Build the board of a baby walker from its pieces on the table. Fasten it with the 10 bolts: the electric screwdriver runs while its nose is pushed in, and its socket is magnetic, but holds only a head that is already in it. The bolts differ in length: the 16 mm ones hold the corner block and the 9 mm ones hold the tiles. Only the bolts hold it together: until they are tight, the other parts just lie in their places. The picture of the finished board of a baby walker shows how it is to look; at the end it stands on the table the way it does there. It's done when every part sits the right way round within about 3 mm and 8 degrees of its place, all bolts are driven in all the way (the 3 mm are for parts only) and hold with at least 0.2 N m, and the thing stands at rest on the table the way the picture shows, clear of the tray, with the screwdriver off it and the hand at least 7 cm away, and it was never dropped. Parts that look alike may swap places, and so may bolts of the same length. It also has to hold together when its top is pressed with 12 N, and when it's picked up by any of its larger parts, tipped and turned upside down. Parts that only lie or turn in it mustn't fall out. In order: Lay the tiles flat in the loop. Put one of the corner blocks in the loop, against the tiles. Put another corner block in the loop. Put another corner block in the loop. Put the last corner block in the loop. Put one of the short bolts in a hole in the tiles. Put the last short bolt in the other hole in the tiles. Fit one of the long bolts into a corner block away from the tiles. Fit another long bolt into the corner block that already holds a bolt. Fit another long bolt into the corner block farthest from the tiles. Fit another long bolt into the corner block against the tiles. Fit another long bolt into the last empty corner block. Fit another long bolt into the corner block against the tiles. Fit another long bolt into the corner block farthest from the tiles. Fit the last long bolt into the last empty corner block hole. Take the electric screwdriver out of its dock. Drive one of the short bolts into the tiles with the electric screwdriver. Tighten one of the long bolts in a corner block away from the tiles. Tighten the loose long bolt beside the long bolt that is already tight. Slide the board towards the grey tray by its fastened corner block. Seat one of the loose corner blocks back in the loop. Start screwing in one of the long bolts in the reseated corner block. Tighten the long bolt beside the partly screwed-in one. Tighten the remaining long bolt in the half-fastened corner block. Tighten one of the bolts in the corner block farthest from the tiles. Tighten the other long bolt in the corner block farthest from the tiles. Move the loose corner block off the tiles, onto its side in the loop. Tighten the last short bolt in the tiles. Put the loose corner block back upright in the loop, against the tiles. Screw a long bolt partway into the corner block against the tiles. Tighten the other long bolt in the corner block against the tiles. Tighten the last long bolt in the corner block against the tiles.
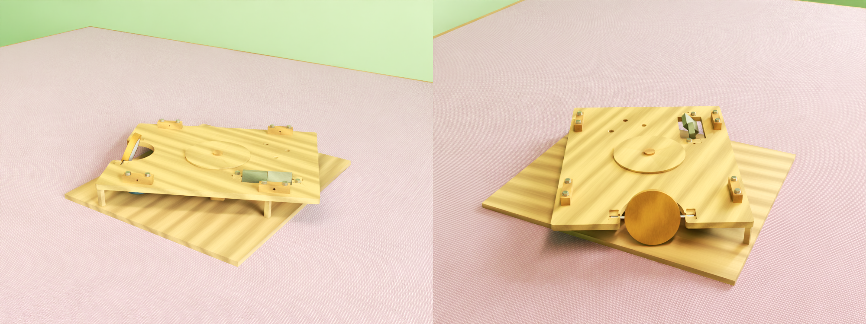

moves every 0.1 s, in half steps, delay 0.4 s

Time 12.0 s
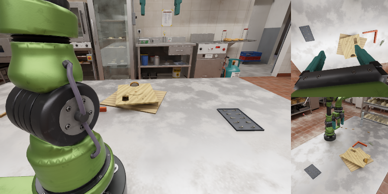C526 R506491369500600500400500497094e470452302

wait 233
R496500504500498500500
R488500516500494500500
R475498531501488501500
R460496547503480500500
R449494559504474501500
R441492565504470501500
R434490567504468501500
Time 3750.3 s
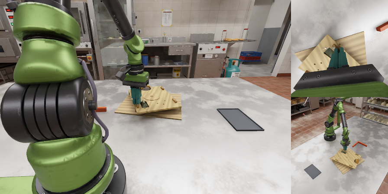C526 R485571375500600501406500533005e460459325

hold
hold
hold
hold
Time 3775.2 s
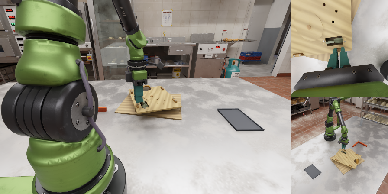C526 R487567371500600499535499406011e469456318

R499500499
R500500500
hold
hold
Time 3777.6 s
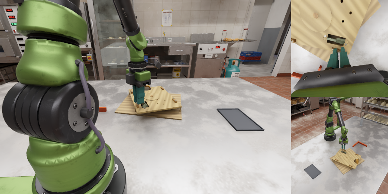C526 R487568370500600500563499422011e471456317

hold
R499504499
R500506500
R500508500
R500508500
R499508499
R500506500
R500504500
hold
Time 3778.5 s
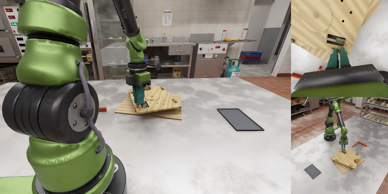C526 R487569370500600500563499422011e471456318

hold
hold
hold
hold
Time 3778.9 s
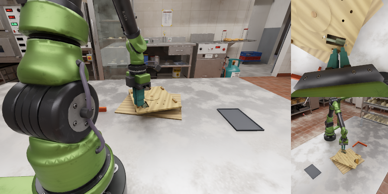C526 R487570370500600500563499422011e471457319

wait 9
R499500501500500500497
hold
R500500500500500500508
hold
R500500500500500500497
hold
hold
R500500500500500500508
R500500500500500500497
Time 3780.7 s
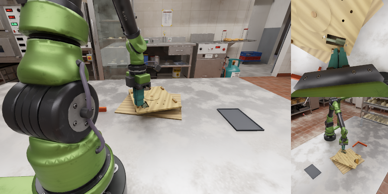C526 R487570370500600500563499422009e471457319

hold
hold
hold
hold
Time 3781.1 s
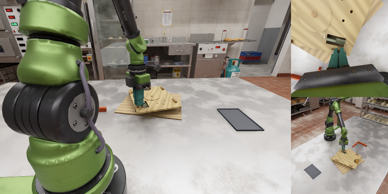C526 R487570370500600499563499422006e471457319

hold
hold
R503500500
hold
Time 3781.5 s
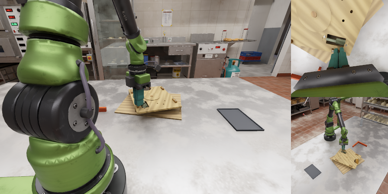C526 R487570370500600499563499422006e471457319

R501500499500508500500
R501500499501522499500
R501500499501540499500
R501500496500560500500
